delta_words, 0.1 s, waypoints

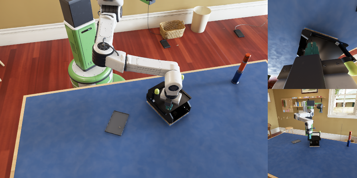R 186 927 685, 5 99 12, -91 -1 41, 5. Base. Camera 1819, 0 75 66, 100 0 0

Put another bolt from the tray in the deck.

R down 3 close 5 B500500500
